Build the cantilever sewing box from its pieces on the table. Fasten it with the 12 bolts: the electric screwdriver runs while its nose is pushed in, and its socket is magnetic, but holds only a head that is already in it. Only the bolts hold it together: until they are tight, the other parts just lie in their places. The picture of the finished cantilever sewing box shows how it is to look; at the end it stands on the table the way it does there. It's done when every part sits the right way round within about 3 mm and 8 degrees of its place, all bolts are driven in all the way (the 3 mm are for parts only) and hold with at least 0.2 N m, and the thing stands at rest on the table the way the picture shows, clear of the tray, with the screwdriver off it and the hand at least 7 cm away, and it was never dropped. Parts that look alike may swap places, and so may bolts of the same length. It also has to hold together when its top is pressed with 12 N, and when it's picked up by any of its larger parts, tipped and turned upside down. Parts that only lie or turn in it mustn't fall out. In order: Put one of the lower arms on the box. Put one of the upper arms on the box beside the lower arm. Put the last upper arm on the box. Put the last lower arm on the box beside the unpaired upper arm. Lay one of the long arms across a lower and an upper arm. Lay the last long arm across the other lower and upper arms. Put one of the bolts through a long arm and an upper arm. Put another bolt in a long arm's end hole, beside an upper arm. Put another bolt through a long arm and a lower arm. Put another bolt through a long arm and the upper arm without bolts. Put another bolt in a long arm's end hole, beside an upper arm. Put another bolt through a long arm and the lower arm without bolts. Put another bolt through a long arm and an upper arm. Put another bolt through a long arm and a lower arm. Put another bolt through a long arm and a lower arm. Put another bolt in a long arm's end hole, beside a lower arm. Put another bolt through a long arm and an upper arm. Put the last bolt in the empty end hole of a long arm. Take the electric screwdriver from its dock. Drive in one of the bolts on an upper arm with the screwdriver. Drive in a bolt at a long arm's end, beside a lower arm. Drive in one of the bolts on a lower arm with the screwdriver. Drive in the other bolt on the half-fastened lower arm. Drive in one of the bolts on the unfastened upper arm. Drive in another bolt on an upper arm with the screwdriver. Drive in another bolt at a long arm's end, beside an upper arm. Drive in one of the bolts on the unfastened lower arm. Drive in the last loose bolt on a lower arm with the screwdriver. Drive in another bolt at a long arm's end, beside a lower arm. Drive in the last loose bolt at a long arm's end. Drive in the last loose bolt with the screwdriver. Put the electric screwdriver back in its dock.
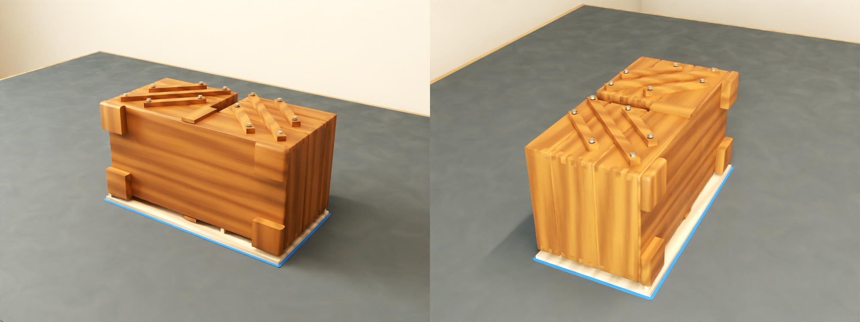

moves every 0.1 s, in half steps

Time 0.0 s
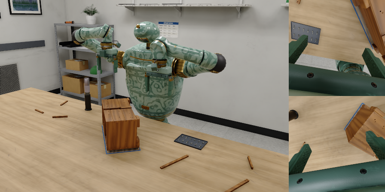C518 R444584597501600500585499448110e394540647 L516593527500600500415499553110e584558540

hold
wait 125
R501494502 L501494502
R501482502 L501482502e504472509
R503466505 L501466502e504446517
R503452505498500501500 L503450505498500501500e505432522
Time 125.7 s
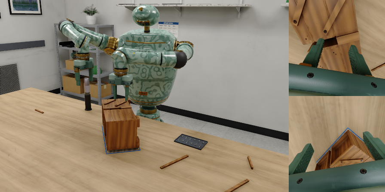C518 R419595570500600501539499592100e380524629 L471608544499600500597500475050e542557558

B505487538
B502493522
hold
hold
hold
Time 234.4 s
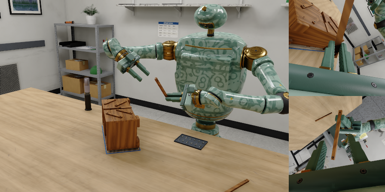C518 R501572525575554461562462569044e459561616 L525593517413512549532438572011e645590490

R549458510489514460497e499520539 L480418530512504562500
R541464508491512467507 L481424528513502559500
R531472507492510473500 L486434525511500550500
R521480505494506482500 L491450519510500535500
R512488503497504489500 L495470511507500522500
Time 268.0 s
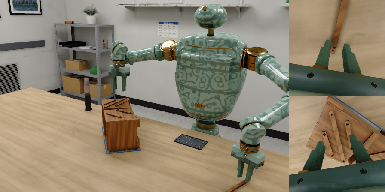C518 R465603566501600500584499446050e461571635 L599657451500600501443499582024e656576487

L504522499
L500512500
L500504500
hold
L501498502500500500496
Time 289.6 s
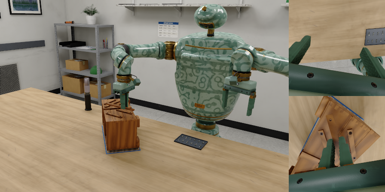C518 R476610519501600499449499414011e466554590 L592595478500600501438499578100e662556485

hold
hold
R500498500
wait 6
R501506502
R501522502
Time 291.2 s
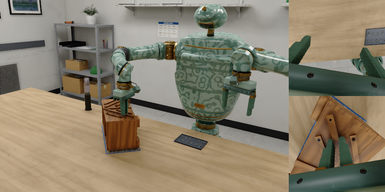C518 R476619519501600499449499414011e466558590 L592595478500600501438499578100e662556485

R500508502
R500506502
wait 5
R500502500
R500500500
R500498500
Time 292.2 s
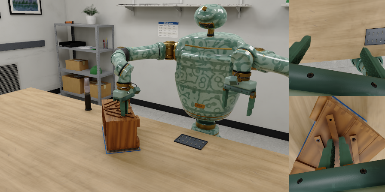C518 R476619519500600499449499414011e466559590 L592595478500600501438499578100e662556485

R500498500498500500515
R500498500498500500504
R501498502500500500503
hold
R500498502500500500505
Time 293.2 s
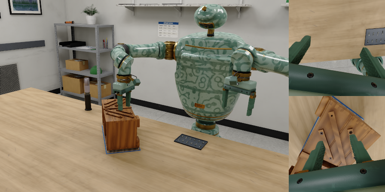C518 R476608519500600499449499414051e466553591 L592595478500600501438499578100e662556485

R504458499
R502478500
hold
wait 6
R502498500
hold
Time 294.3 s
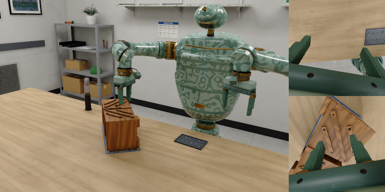C518 R477603519500600499449499414051e466550590 L592595478500600501438499578100e662556485

hold
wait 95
B499499503
B497495511
B494489523
B490483535
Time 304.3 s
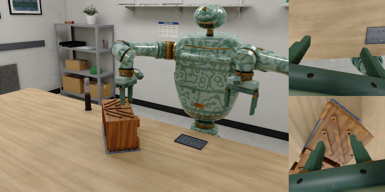C518 R479603516501600499453499412051e466550588 L597595481500600501434499575100e665556490

L499498504 B487478546
B485474556
B483470565
B481466571
B480464575
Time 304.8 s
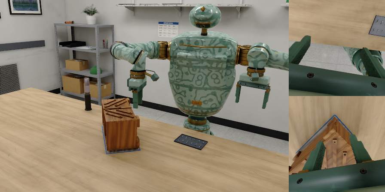C518 R494603507501600499474499403051e464550575 L616595499500600501419499558100e680556521

B479462578
B479462579
B480463577
B481465573
B482468568
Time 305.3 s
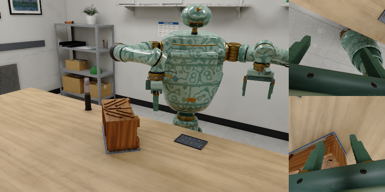C518 R513603500501600499502499400051e466550557 L633595527500600501406499533100e688556566

B483472560
B486476551
B489481540
B492486529
B495492516
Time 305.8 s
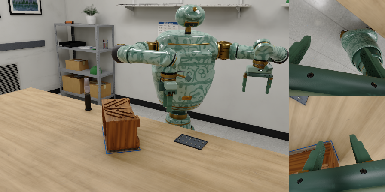C518 R525603499501600499518499402051e470550546 L639595544500600501402500518100e687556594

hold
hold
hold
hold
hold
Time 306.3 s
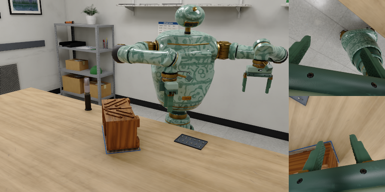C518 R525603499501600499518499402051e470550546 L639595544500600501402499518100e687556596

hold
hold
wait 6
R500498502500500500504
R506506508503496497500
R519516515507490489511
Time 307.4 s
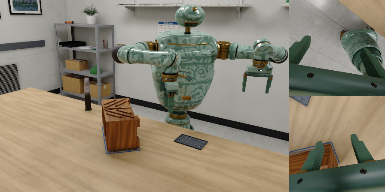C518 R526604500503600501520500402065e470550546 L639595544500600501402499518100e687556595

R536534529511480480500
R552552541517472473512
R562562552522466468500
R569566556523462462511
R568566560524460460500
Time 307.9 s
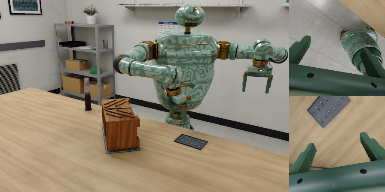C518 R541618512526594523548507413089e471562546 L639595544500600501402499518100e687556595

R566566561524460460512
R566564559523462462500
R566562557523462462507
R558556551522466466500
R547546542519472472500
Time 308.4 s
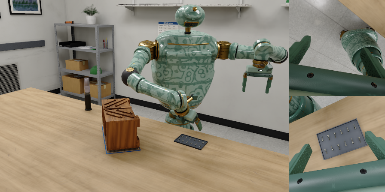C518 R557635526541574553576503436108e482579545 L639595544500600501402500518100e687556595

R534532531513480479500
R522520520508488485500
R510512511504494493500
R505504505
hold
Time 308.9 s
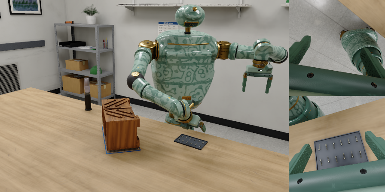C518 R562639530543567560582499442108e488584546 L639595544500600501402500518100e687556595

R500498500
hold
hold
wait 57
R500500502500498500482
R498508500500500500500
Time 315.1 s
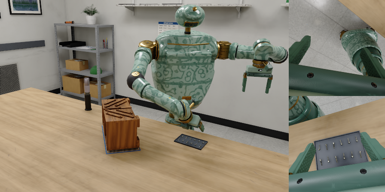C518 R562639530543567560582499443090e489584546 L639595544500600501402499518100e687556595

R499522496500502500470
R498534493
R498542491500502500472
R496544491
R494544490498502500488
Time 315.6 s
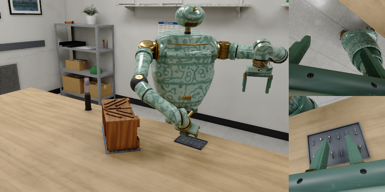C518 R561649527544567560581499441022e493587547 L639595544500600501402500518100e687556595

R494536490
R496526493500502500500
R499514498
hold
hold
hold
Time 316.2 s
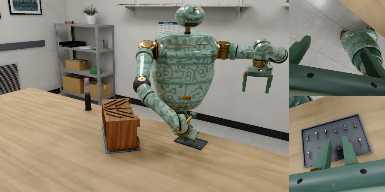C518 R560654526545567559580499440022e496590547 L639595544500600501402499518100e687556595

hold
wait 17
R500502500500502500490
R499512496498504501500
R499518496498504501500
R499518498500502500500
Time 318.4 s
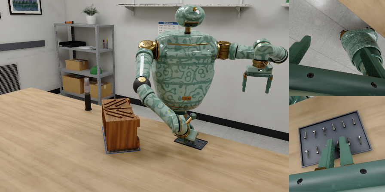C518 R560656525545568558579499439012e496591548 L639595544500600501402499518100e687556595

R500514500
R500508500
R500502500500502500503
hold
R498502501500500500487
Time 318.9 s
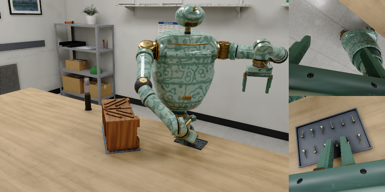C518 R560658525546567558578499438015e498591548 L639595544500600501402499518100e687556595

hold
hold
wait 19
R500500502
R498482501500500502500
R491462502499502504500
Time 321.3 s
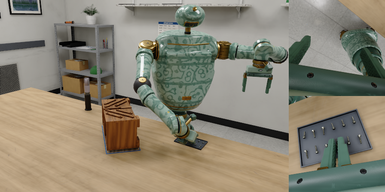C518 R560656525546568558578500438006e497591548 L639595544500600501402499518100e687556595

R467444509502512517500
R443432515507522530500
R428426518509530539500
R424424519508532543500
R423424521510532544500
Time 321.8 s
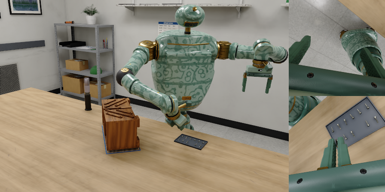C518 R544638529536578551558524422006e475580548 L639595544500600501402499518100e687556595

R423424521512530544500
R423424521512530546500
R423422521510532546500
R423422523510532546500
R421422522510532546500
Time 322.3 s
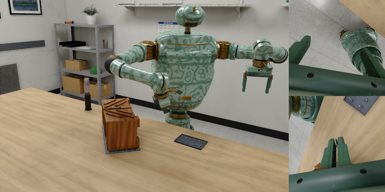C518 R524617535518585550519547414006e460565552 L639595544500600501402499518100e687556595

R419422522510532546500
R417426521510532546500
R410438524507534549500
R404452524502536550500
R397472527499538549500
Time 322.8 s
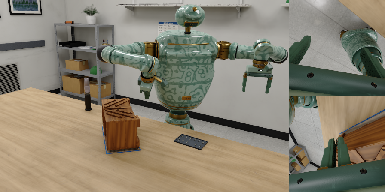C518 R500602541498586551470548418006e449551559 L639595544500600501402499518100e687556595

R392486530495538546500
R390500531491536545500
R390510529489534545500
R394516530487534544500
R396518531487534544500
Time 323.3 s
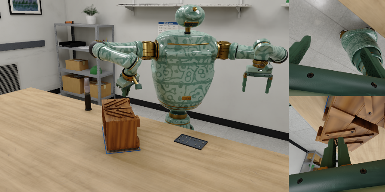C518 R472604548480587546430520431006e437549575 L639595544500600501402499518100e687556595

R395518528487534544500
R397520527488532542500
R408524523489528536500
R427526520491522529500
R458526511495514519500
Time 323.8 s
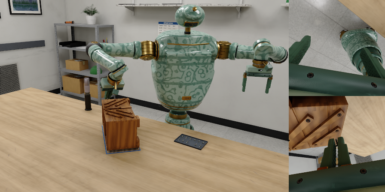C518 R449610554465582545413490451006e429552588 L639595544500600501402499518100e687556595

R485526503
R496516499
R498506500
R500500502
hold
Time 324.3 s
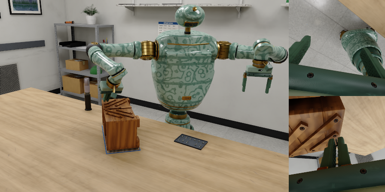C518 R448613554464582545413488452006e429553588 L639595544500600501402500518100e687556595

hold
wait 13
R500504502
R500508502
R500508502
R500506502
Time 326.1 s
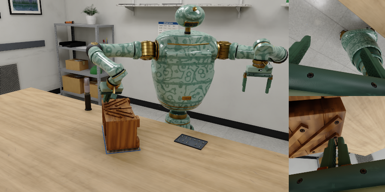C518 R448614554464582545413488452006e429553588 L639595544500600501402500518100e687556595

R500504500
R500504500
R500504500
R500504500
hold
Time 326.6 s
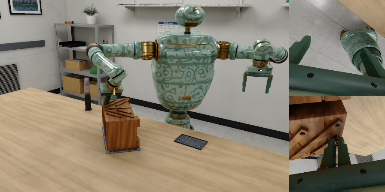C518 R448616554464582545413488452006e429554588 L639595544500600501402500518100e687556595

hold
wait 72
R500500502
R500502502
R500504500
R500504500
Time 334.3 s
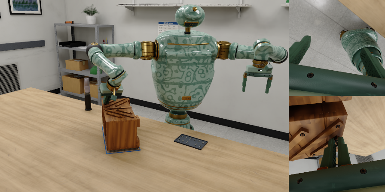C518 R448616554464582545413488452006e430554587 L639595544500600501402500518100e687556595

R500502500500500500515
R498500500498500500508
hold
R500500502500500500500
R502498500
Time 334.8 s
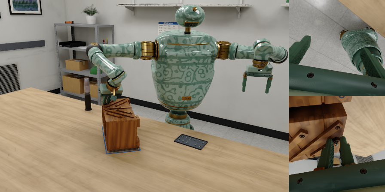C518 R448617554464582545413488452014e429554588 L639595544500600501402500518100e687556595

R505482495
R511466488500498498500
R540460481503490486500
R570464476508480475500
R593472473512470466500
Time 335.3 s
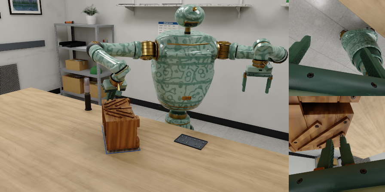C518 R456609550468584544416497445014e432551583 L639595544500600501402500518100e687556595

R603478473514466460500
R607480472515466456500
R609482473515466456500
R609482473515466456500
R611480475513466456500
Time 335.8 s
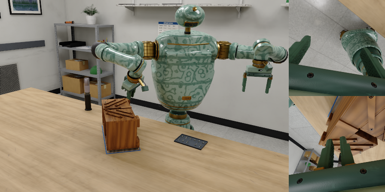C518 R484604543485586548443533424014e442549567 L639595544500600501402500518100e687556595

R611488475511466453500
R611500473509464453504
R609518475505462452500
R605536476500464451500e549532460
R595554480496466450500
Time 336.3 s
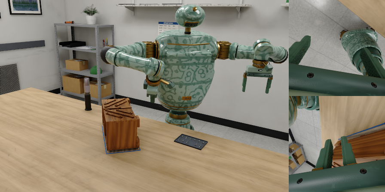C518 R513606536504585553489553416018e456553554 L639595544500600501402500518100e687556595

R587566480493466451500
R583572479493468453500
R586574477491470453500
R587574480491470453504
R585574481491468453500
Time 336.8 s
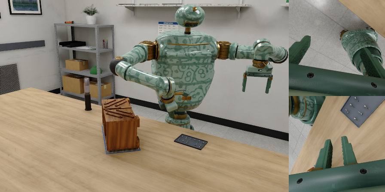C518 R535624530524582552536542417022e469567547 L639595544500600501402500518100e687556595

R583574481488468454500
R583574479488470454500
R583572479490470454500
R581570480490470454500
R570564484491474459500
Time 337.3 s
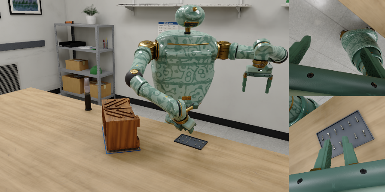C518 R557643524541572556571514431022e489582545 L639595544500600501402500518100e687556595

R555558486491478467500
R533548490494488480500
R514538495
R500522498498500500500
hold
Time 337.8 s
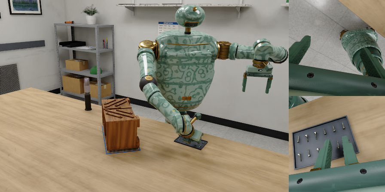C518 R565654522546567558579500438022e504588546 L639595544500600501402500518100e687556595

hold
hold
hold
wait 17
R500502502500500500489
R501510502500502500500
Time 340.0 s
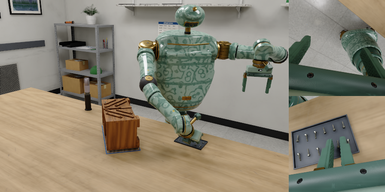C518 R565655522546568558578500438011e504589546 L639595544500600501402499518100e687556595

R501518504500504500500
R499518504
R498514501
R500508502500502500500
hold
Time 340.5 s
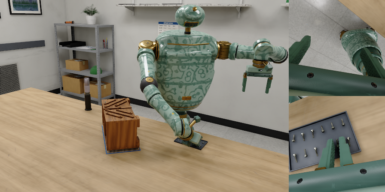C518 R565658522548567557577500436011e505590547 L639595544500600501402499518100e687556595

hold
R498502501498500500489
hold
hold
R500502500
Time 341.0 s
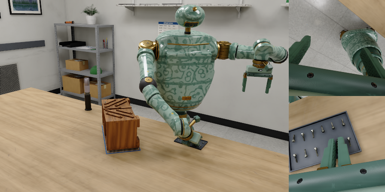C518 R565658522548567556577499436006e504591547 L639595544500600501402499518100e687556595

hold
hold
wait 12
R498492500
R498472501500500502500
R483448502502506509500
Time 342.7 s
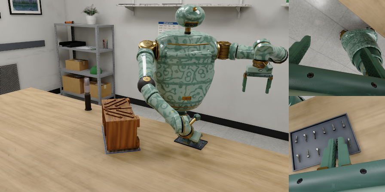C518 R564654523547568556576500436006e502590547 L639595544500600501402499518100e687556595

R455432508507516522500
R434426511510526533500
R423426510511530540500
R419426511513530542500
R419426513513530542500
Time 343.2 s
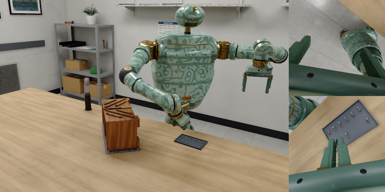C518 R546635525537577551554527420006e479577546 L639595544500600501402499518100e687556595

R418426515513530542500
R416424517512530544500
R416424517512530544500
R420424518513530542500
R422424518513530542500
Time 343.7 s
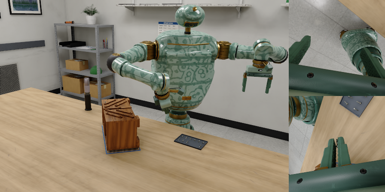C518 R525616529520583551515549414006e464562549 L639595544500600501402499518100e687556595

R419422520512530544500
R415428519512532546500
R409442519507534547500
R401462519503536546500
R392482519501536546500
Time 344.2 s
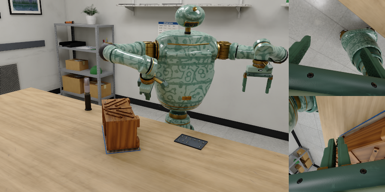C518 R501601534503585553468551420006e453549557 L639595544500600501402499518100e687556595

R388498520497534545500
R388510520495534546500
R390518521494534544500
R391520519492532543500
R390520521492532543500
